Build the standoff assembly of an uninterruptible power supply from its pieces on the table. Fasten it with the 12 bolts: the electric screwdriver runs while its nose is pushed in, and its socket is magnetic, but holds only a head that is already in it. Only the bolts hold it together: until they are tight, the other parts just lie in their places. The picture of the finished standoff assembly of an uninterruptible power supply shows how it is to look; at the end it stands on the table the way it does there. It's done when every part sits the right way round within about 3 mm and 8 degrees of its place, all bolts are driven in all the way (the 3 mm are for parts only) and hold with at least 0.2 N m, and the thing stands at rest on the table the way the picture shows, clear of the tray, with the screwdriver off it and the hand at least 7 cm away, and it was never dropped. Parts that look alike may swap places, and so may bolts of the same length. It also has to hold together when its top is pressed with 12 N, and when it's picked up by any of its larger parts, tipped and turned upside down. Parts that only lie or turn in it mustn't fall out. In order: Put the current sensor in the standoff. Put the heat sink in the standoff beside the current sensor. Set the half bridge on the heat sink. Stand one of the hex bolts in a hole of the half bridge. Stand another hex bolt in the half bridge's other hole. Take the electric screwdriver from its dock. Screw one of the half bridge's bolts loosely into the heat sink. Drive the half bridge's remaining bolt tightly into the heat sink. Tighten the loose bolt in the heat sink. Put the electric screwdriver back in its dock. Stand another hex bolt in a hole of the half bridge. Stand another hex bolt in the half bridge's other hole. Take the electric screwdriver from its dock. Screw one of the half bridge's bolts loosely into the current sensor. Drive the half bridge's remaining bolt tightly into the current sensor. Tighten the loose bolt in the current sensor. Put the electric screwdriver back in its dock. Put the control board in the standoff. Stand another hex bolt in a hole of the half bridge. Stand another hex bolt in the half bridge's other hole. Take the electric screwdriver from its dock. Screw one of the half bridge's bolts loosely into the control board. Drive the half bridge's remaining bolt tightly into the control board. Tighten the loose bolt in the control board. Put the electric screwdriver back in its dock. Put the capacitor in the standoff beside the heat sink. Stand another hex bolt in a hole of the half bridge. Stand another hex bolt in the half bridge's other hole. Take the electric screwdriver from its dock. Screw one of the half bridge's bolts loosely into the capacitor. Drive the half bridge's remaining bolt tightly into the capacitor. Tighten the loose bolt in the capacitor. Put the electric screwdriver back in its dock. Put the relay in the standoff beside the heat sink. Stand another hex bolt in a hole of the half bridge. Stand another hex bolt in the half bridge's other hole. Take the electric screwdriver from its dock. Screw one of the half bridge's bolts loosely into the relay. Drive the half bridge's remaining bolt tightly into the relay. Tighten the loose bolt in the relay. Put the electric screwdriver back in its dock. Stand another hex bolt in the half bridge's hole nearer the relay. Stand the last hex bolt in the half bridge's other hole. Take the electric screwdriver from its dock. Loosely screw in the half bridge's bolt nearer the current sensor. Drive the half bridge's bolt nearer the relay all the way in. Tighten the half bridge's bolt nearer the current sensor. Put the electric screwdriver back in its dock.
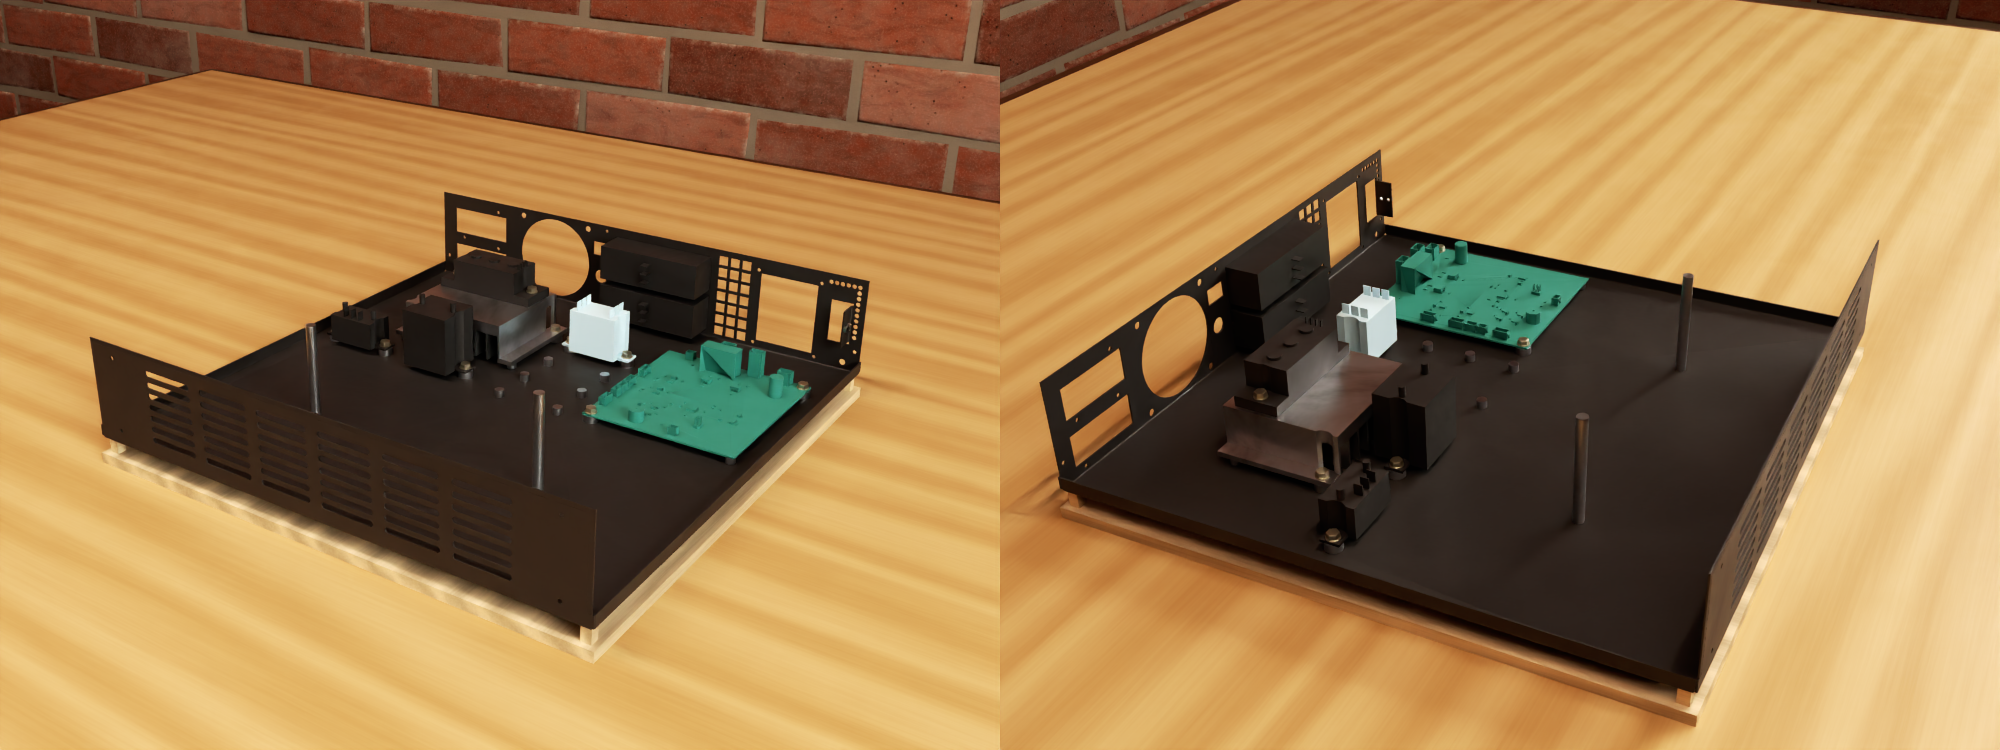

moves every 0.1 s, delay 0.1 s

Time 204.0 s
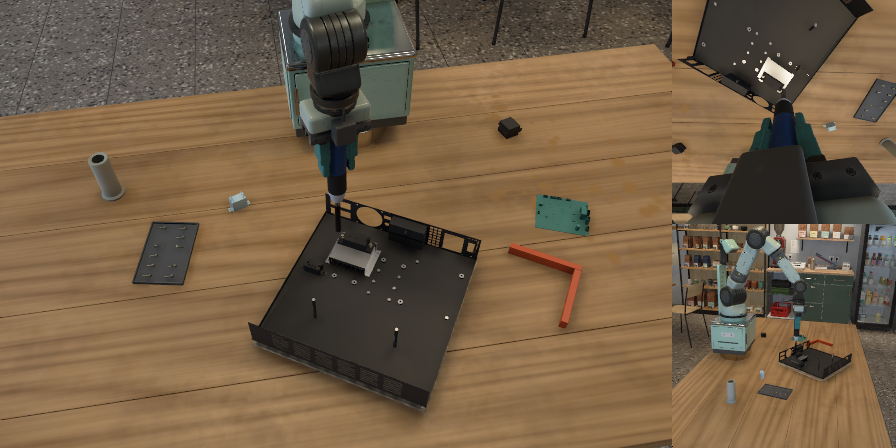C550 R498664422500600501407500464032e482546475

R500498500500534500500
R500499500500534500500
R500499500500535500500
R500499500500527500500
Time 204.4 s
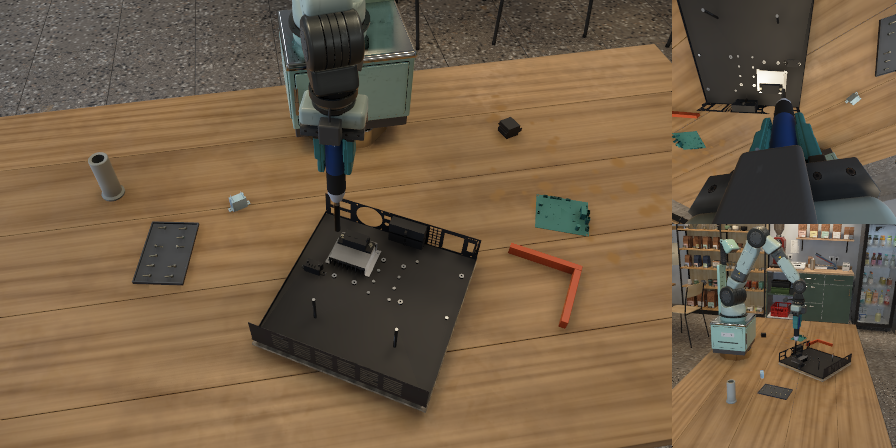C550 R498664422500600501403500523032e486545476

R500499500500512500500
hold
hold
hold
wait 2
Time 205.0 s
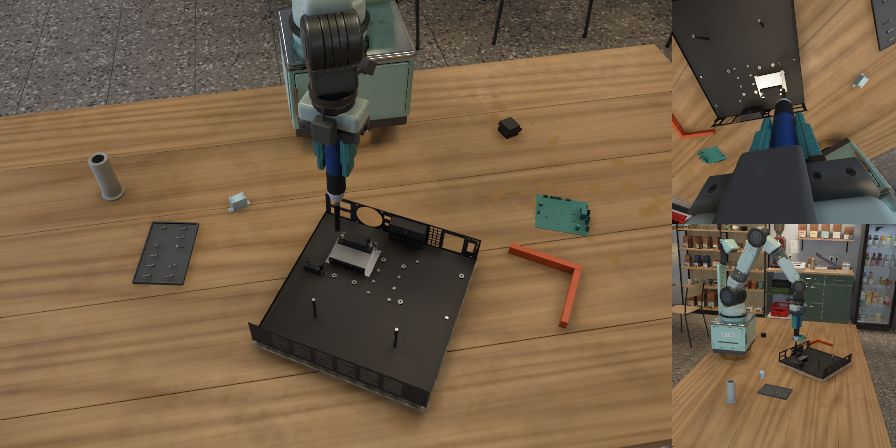C550 R498664422500600501408500539032e487545476

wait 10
R500500500
R501501500
R502502500
R503503500
R503503501
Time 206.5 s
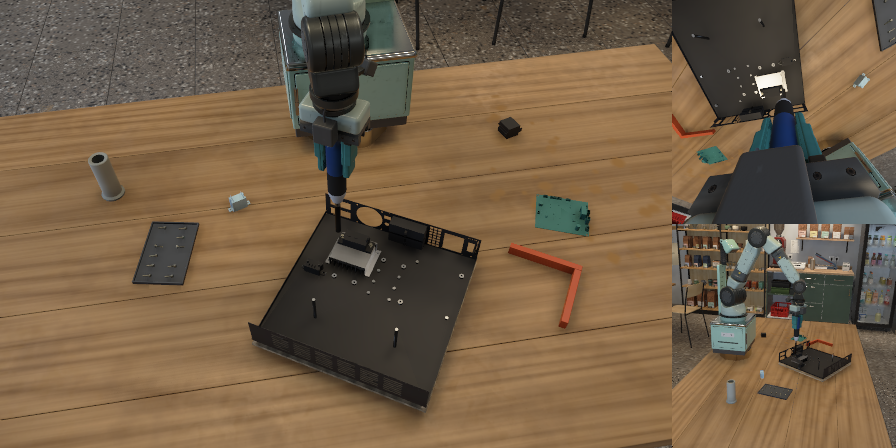C550 R498664422500600501408500539032e488545475

R502503501
R501503500
R501502499
R501501499
